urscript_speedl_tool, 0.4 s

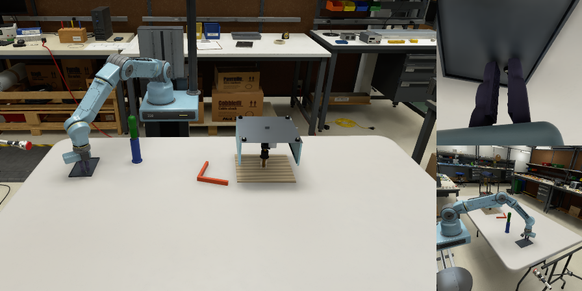R -561 792 1205, 0 100 1, 84 -1 55, 11. Base. Camera 811, 0 49 87, 100 -1 0

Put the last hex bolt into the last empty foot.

speedl(in_tool([-0.001, -0.001, 0.017, 0.00, 0.00, 0.00]), a=5)
rq_move(217)
set_base([0.000, 0.000, 0.000])
